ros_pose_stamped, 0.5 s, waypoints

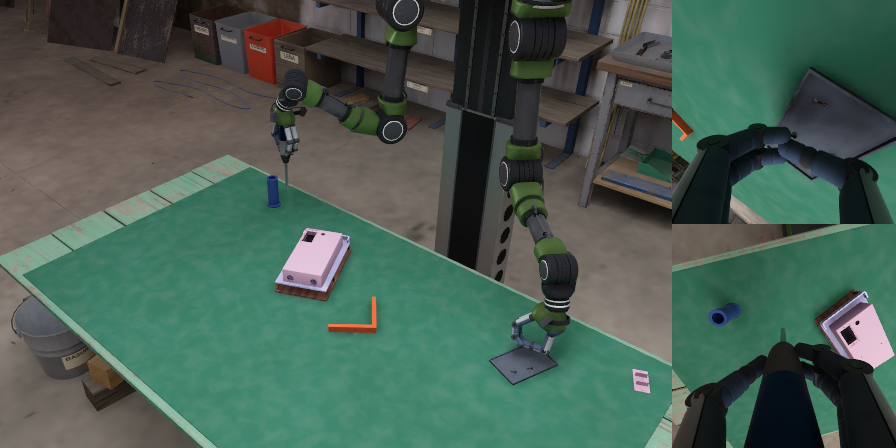R 363 -448 279, 9 9 -99, 13 99 10, 26, tips 0 -24 145, 12 19 146, -12 19 146. L 408 467 35, 31 -41 -86, 4 91 -42, 0, tips 0 3 128, 12 -3 130, -12 -3 130. Base. Camera 1633 964 1231, -61 -57 -55, -68 73 -1
right_pose: {position: {x: 0.3626, y: -0.4479, z: 0.2791}, orientation: {x: 0.066, y: 0.996, z: 0.049, w: 0.043}}
right_gripper: {position: 0.0262}
right_thumb: {thumb_x: 0.0000, thumb_y: -0.0240, thumb_z: 0.1447}
right_index: {index_x: 0.0115, index_y: 0.0193, index_z: 0.1461}
right_middle: {middle_x: -0.0115, middle_y: 0.0192, middle_z: 0.1464}
left_pose: {position: {x: 0.4080, y: 0.4671, z: 0.0350}, orientation: {x: -0.017, y: 0.963, z: -0.217, w: 0.156}}
left_gripper: {position: 0.0000}
left_thumb: {thumb_x: 0.0000, thumb_y: 0.0032, thumb_z: 0.1277}
left_index: {index_x: 0.0115, index_y: -0.0025, index_z: 0.1300}
left_middle: {middle_x: -0.0115, middle_y: -0.0031, middle_z: 0.1301}
base: {forward: 0.0000, left: 0.0000, turn_left: 0.000}

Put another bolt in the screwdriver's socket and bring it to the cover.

right_pose: {position: {x: 0.4071, y: -0.3122, z: 0.2746}, orientation: {x: -0.033, y: 0.992, z: 0.102, w: 0.061}}
right_gripper: {position: 0.0114}
right_thumb: {thumb_x: 0.0000, thumb_y: -0.0047, thumb_z: 0.1376}
right_index: {index_x: 0.0115, index_y: -0.0022, index_z: 0.1364}
right_middle: {middle_x: -0.0115, middle_y: 0.0024, middle_z: 0.1404}
left_pose: {position: {x: 0.4159, y: 0.4598, z: 0.0427}, orientation: {x: -0.130, y: 0.928, z: -0.282, w: 0.206}}
left_thumb: {thumb_x: 0.0000, thumb_y: 0.0011, thumb_z: 0.1266}
left_index: {index_x: 0.0115, index_y: 0.0005, index_z: 0.1280}
left_middle: {middle_x: -0.0115, middle_y: 0.0005, middle_z: 0.1279}
base: {forward: 0.0001, left: -0.0002, turn_left: 0.000}
